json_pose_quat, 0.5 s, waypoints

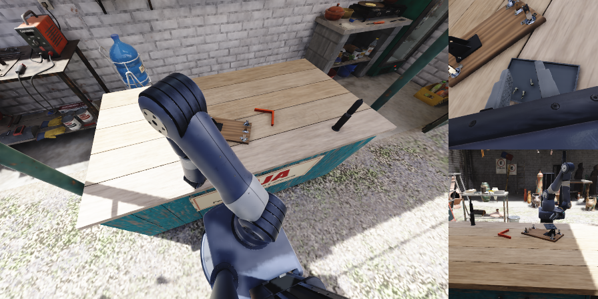R 397 18 836, 58 -65 -49, -77 -63 -9, 36. Base. Camera 9 132 1469, 54 -18 -82, -31 -95 0
{"arm": {"position": [0.397, 0.018, 0.836], "rotation": [0.180, 0.770, -0.392, 0.471], "gripper": 0.036}, "base": [0.000, 0.000, 0.000]}

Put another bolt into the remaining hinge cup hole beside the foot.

{"arm": {"position": [0.389, 0.030, 0.808], "rotation": [0.198, 0.791, -0.320, 0.482]}}
